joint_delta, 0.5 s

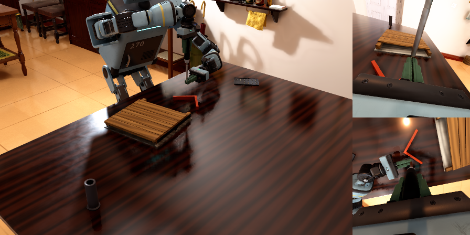R joints 140 9 -90 76 -71 97 59, 523 0 285, 0 0 -100, 17 -99 0, 30. L joints 67 34 -51 99 -66 36 -66, 522 9 100, 17 -97 -14, -98 -17 0, 2. Torso joints 360. Base. Camera 1921 -1149 920, -69 53 -50, 61 79 0

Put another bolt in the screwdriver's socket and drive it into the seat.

R501500500500500501500470 L507504499507497498513501 B500500500
